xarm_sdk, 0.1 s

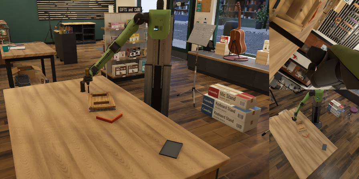R 462 -587 163, 77 -63 -5, 63 78 -3, 0, tips 35 65 102, 20 39 66, 5 38 66, -10 36 60. Base. Camera 2177 139 750, -93 -15 -34, -17 99 1
arm.set_servo_cartesian([461.9, -587.0, 162.8, -147.2, 86.6, 173.7])
arm.set_gripper_position(0)
arm.move_thumb(35.0, 64.6, 102.2)
arm.move_index(20.1, 38.9, 65.9)
arm.move_middle(5.1, 38.0, 65.6)
arm.move_ring(-9.7, 35.8, 59.6)
base.move(0.0, 0.0, 0.0)

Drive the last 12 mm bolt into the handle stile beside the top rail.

arm.set_servo_cartesian([460.6, -587.6, 159.9, -139.4, 87.0, 181.2])
arm.move_thumb(34.7, 65.4, 101.7)
arm.move_index(20.9, 47.0, 57.0)
arm.move_middle(4.9, 46.1, 59.7)
arm.move_ring(-10.7, 43.7, 54.5)
